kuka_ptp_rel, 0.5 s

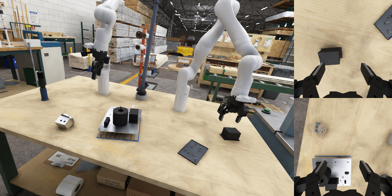R joints 60 16 34 99 1 70 -101, 404 -158 267, 4 -17 -98, -96 -28 1, 80. L joints -50 23 -3 116 1 42 32, 309 606 128, 0 0 -100, 26 -97 0, 85. Camera 1110 328 501, -89 -22 -39, -28 95 10

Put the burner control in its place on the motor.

R: PTP_REL {A1 -14.11, A2 -3.97, A3 2.26, A4 8.21, A5 -6.70, A6 -6.38, A7 19.83}
L: PTP_REL {A1 -5.55, A2 7.05, A3 1.62, A4 -0.15, A5 -0.58, A6 -7.12, A7 3.85}
